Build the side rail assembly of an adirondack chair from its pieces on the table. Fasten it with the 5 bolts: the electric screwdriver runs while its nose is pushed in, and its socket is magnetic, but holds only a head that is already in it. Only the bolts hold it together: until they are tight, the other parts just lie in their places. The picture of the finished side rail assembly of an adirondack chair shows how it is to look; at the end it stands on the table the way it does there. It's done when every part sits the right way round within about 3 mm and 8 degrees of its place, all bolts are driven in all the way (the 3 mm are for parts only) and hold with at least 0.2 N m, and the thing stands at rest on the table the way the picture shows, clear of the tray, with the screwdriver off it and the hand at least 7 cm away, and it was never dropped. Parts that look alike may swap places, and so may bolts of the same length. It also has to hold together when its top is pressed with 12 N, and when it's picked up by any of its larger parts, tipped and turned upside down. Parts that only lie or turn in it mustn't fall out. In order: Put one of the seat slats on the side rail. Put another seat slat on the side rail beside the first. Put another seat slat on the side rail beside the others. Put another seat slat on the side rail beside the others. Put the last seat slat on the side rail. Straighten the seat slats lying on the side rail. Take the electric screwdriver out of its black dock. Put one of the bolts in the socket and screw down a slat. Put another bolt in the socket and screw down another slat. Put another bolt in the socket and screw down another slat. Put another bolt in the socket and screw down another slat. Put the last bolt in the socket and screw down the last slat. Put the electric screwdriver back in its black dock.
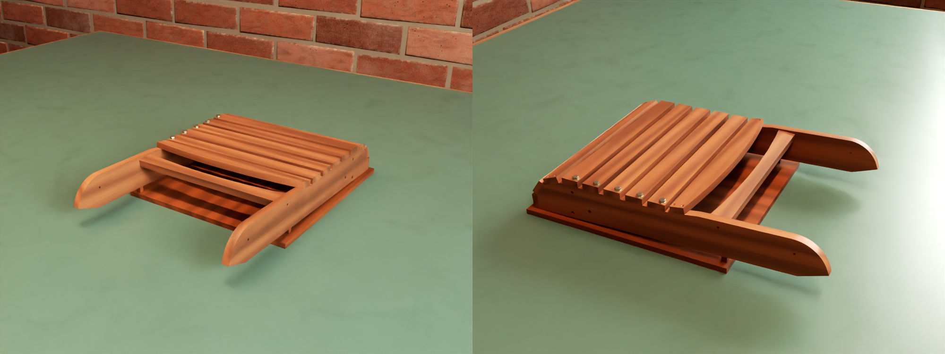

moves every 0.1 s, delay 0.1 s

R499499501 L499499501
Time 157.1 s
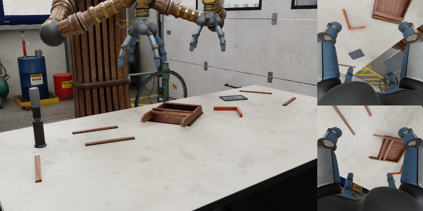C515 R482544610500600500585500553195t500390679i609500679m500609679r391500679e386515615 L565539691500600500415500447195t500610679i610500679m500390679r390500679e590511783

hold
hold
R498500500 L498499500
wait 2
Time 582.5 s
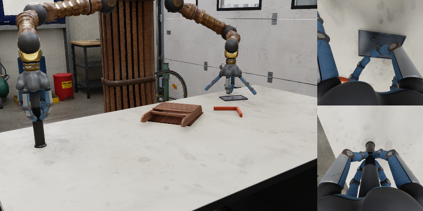C515 R377591567499600500598501479023t500479678i522500678m500522679r479500679e354495666 L607614736500600500546500589008t500514663i646500658m500487663r354500658e626530839

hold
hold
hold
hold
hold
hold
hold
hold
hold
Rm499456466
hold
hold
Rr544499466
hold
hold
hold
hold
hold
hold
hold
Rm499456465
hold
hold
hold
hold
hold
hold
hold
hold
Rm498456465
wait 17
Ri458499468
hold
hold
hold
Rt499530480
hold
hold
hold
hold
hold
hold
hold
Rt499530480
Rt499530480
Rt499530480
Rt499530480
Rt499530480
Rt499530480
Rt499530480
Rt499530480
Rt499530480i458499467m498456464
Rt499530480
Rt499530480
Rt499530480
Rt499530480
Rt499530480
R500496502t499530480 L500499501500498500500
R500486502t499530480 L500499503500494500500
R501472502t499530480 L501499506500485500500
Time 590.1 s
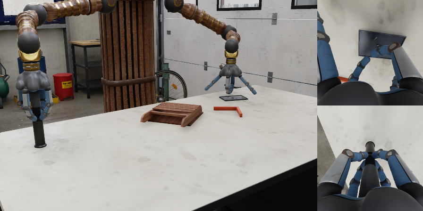C515 R377590568499600501598501479023t500479678i521500678m500521679r479500679e354495666 L607614737500600500544500590008t500514663i646500658m500487663r354500658e626530839

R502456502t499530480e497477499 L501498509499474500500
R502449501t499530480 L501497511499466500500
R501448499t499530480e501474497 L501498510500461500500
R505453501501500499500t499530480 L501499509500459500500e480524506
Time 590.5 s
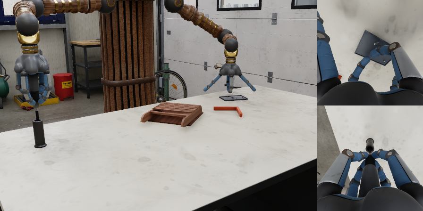C515 R378575567499600500598501479023t500479678i521500678m500521679r479500679e351486667 L608613740500600499509501600008t500514663i646500658m500487663r354500658e620537844

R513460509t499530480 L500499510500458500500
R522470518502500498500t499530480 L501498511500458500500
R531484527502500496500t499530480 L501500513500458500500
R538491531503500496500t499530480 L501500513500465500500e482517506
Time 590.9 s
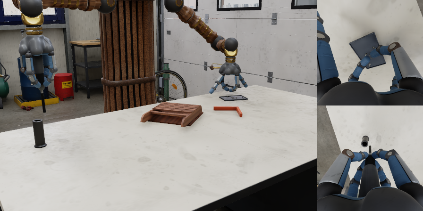C515 R385557572501600502598499478023t500479678i521500678m500521679r479500679e349476669 L608612744500600499440501580008t500514663i646500658m500487663r354500658e610548848

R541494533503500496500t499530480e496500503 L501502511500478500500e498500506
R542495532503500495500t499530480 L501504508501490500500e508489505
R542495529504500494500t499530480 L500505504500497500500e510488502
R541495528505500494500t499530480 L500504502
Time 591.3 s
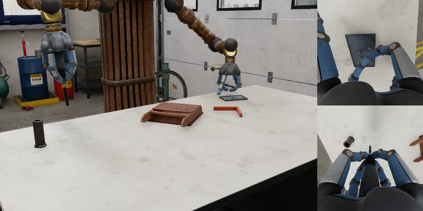C515 R404555585508600505597494478023t500479678i521500678m500521679r479500679e346476672 L609613748500600500419500559008t500514663i646500658m500487663r354500658e606551852

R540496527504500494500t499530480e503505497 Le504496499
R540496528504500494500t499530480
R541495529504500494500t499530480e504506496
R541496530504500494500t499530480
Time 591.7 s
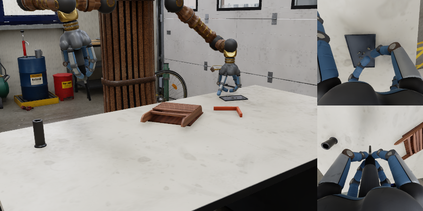C515 R420554595515598510597488477023t500479678i521500678m500521679r479500679e346478672 L608614748500600499419501559008t500514663i646500658m500487663r354500658e608548853

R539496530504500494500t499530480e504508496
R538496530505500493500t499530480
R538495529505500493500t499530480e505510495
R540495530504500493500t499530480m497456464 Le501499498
